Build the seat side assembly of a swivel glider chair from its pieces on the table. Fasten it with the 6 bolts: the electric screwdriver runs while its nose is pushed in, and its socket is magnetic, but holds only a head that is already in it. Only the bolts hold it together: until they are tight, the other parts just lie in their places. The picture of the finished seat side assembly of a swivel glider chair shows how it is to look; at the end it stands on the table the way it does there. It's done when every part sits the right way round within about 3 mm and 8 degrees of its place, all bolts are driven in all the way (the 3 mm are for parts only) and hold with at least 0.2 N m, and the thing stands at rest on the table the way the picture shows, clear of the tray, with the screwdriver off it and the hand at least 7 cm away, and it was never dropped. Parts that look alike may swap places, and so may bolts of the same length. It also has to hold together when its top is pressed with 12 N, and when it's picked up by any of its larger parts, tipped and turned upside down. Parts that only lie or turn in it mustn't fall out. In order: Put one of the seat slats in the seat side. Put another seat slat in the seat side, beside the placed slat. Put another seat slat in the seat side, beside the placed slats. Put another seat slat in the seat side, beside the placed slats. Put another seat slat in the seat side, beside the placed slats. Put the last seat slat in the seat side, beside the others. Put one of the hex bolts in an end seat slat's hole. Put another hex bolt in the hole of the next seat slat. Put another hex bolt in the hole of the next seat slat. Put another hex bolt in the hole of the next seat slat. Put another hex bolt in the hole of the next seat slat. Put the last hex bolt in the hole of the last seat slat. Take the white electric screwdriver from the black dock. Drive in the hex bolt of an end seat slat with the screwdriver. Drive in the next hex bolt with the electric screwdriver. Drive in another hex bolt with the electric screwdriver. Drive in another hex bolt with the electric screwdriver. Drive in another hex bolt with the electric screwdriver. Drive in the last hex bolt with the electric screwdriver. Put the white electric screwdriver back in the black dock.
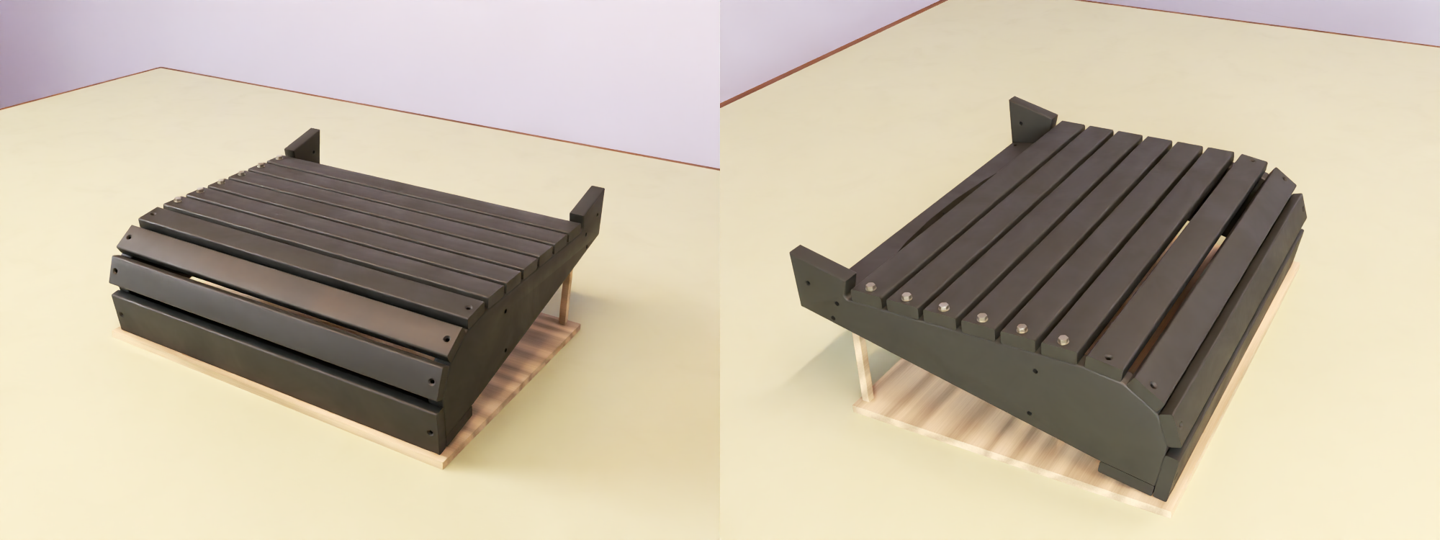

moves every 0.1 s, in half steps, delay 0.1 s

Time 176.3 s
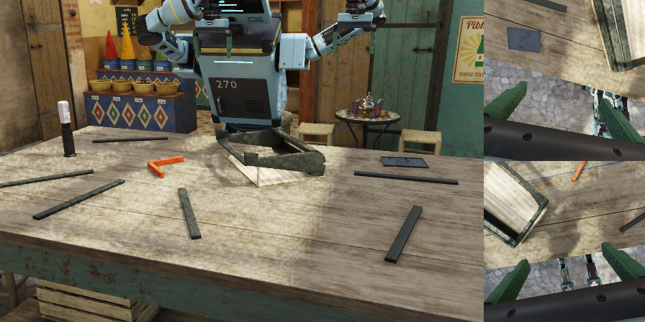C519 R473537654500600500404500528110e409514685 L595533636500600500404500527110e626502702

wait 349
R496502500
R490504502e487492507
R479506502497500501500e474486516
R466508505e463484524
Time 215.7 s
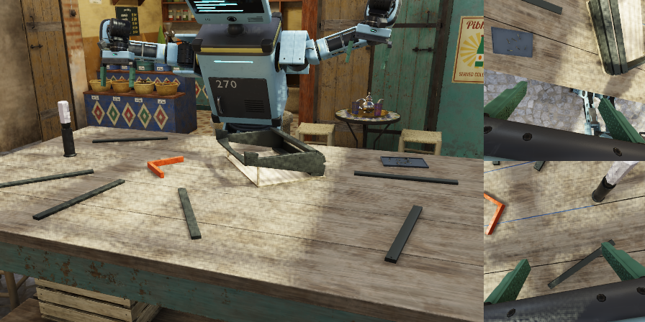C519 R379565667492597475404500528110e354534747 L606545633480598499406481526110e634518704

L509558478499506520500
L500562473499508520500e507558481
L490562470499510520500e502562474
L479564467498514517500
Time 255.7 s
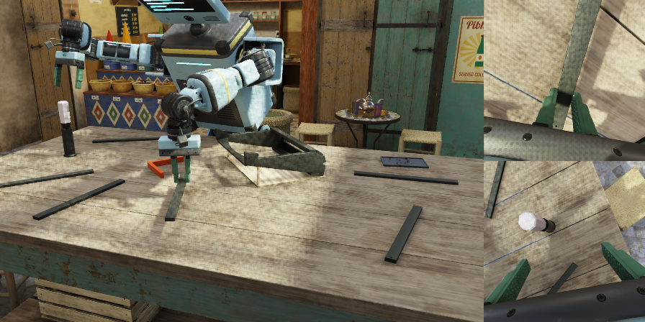C519 R332565666486596478414500552110e328535751 L456614541501600500400501498022e509540592

L494490517501532498500
L493492519501534498500
L494498520502534496500
L492490516499534497500
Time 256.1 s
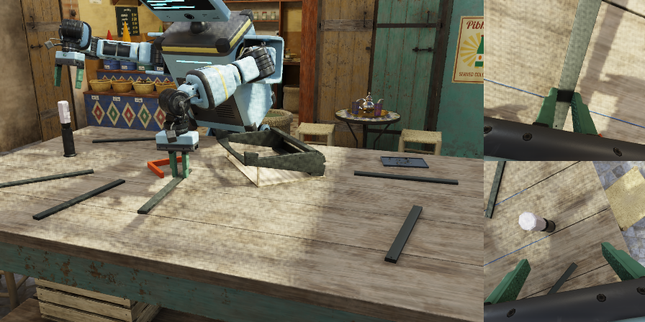C519 R332565666486597478414500552110e328534751 L454612546503600500404503527022e510537593

L491490518499536497500
L494490517501534498500e500488500
Re499506497 L494492517502534496500
L494492517502534496500
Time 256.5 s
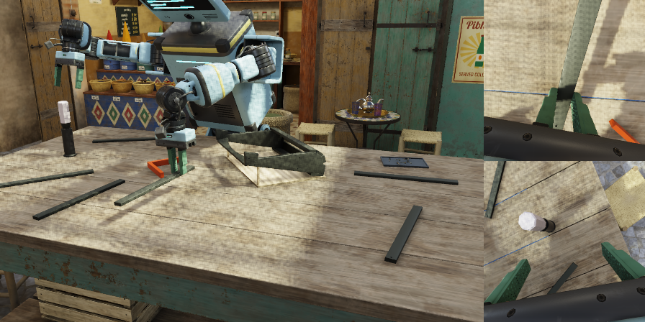C519 R332565666486596478414500552110e328534751 L452610550505600499415505552022e511536593

L494492520502534496500
L493488519501534498500
L493492519501534498500e499488502
Re500500500 L493492519504534497500
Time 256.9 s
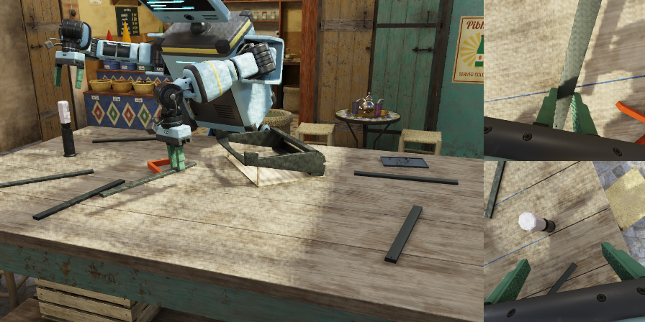C519 R332565666486596478414500552110e328535751 L451608554507600499431506572022e511535593

L494494517504534497500
L494498520502534496500e497494501
Re500498500 L490486515501532498500
L491492518504534497500
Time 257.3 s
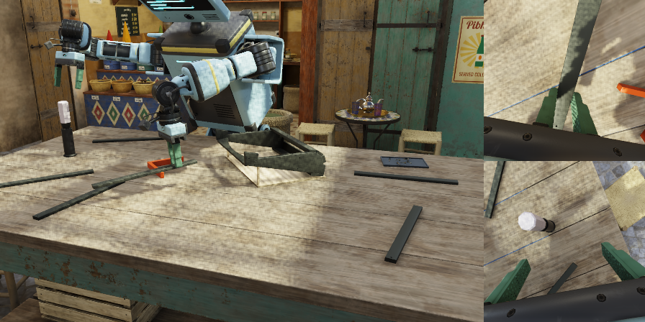C519 R332564666486596478414500552110e328534751 L449606557509600499453506588022e511533593

L494496520504534497500e497494501
Re500498500 L492486516503534499500
L493492519504534497500e496492500
Re499508497 L494496520505534496500
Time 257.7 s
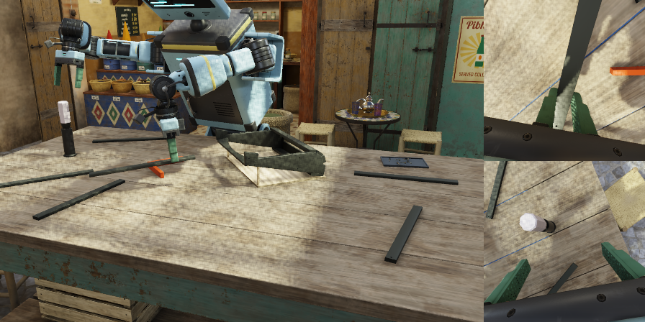C519 R332564666486596477414500552110e328534751 L447604561510599498478504597022e510531593

L492482516504534497500
L492488516503532499500
L494498520504534497500
L494490517504534497500
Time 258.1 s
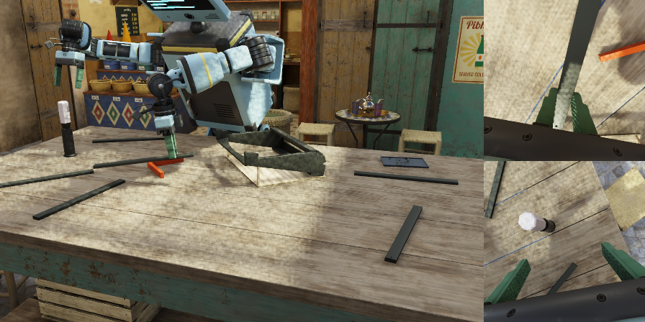C519 R332565666486596478414500552110e328535751 L446603566513599498504501600022e509530593

L494490517504532497500
L493492519504532497500
L493492519505534496500
L494492517506534496500
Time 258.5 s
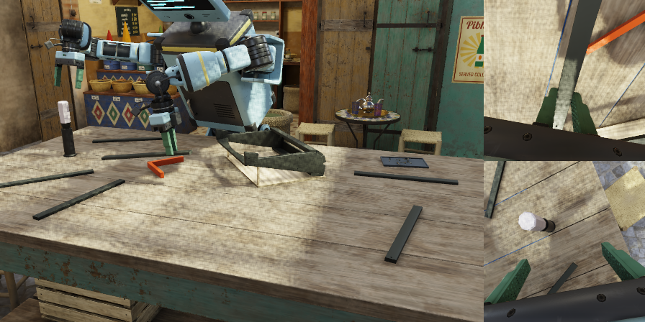C519 R332565666486596478414500552110e328535751 L445601569515599497529498596022e508529594

L495492518505534498500
L494492520505534498500
L494490517505534496500
L491490518505532496500e489490503
